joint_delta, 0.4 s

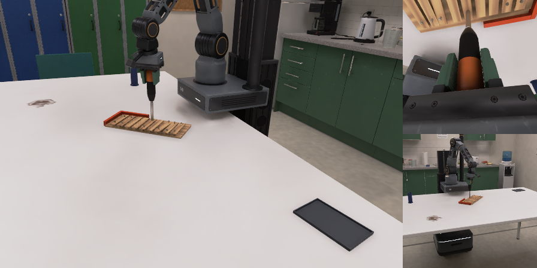R joints -23 13 122 -4 53 -22, 381 121 181, -10 -11 -99, 73 -68 0, 33. Torso joints 480. Base. Camera 726 1208 469, -42 -81 -41, -89 45 3

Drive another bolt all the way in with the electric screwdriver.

R481485513479496534467 B500500500
